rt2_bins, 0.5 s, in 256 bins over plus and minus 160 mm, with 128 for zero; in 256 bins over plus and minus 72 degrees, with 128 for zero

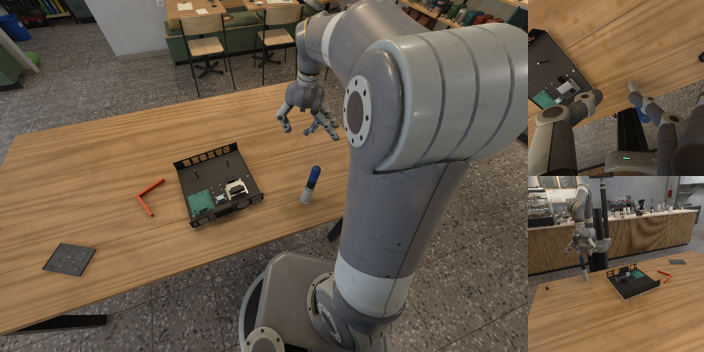R 549 166 303, 0 1 -100, 2 -100 -1, 41, tips 0 -33 176, 30 125 157, 0 31 178, -30 125 156. Base. Head 12 56. Camera 10 171 792, 55 12 -83, 21 -98 0

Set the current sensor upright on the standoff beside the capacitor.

0 142 35 129 128 128 100 181 128 127 128 128 128 128 128 129 128 128 128 128 128 128 128 128 128
